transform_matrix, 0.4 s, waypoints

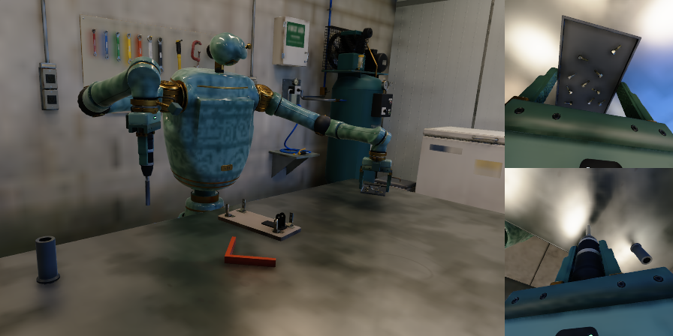R 467 -510 256, 0 0 -100, 71 -70 0, 33. L 573 455 59, 0 0 -100, 89 45 0, 96. Base. Camera 1353 -945 447, -72 66 -21, 67 75 4
right matrix: 0.705 0.710 0.003 0.467 0.710 -0.705 0.004 -0.510 0.005 -0.001 -1.000 0.256; gripper: 0.033
left matrix: -0.451 0.893 -0.001 0.573 0.893 0.451 0.003 0.455 0.004 0.000 -1.000 0.059; gripper: 0.096
base: 0.000 0.000 0.000

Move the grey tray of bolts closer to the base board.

right matrix: 0.705 0.710 0.004 0.466 0.710 -0.705 0.004 -0.510 0.006 0.000 -1.000 0.257; gripper: 0.000
left matrix: -0.449 0.894 0.000 0.541 0.894 0.449 0.001 0.304 0.001 0.001 -1.000 0.062; gripper: 0.086
